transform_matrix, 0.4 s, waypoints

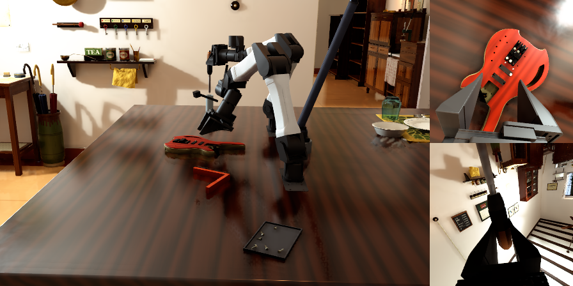R 373 -590 1033, 73 -68 -2, 68 73 -1, 27. L 376 -1 840, 49 11 -87, 18 -98 -3, 72. Camera 263 1599 1262, 4 -96 -28, -100 -4 1
right matrix: -0.019 0.678 0.734 0.373 0.009 0.735 -0.678 -0.590 -1.000 -0.006 -0.020 1.033; gripper: 0.027
left matrix: 0.855 0.178 0.487 0.376 0.141 -0.984 0.112 -0.001 0.498 -0.027 -0.866 0.840; gripper: 0.072

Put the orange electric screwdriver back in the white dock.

right matrix: -0.023 0.678 0.735 0.374 0.011 0.735 -0.678 -0.591 -1.000 -0.008 -0.024 0.976; gripper: 0.017
left matrix: 0.856 0.179 0.485 0.376 0.142 -0.983 0.112 -0.001 0.497 -0.028 -0.868 0.840
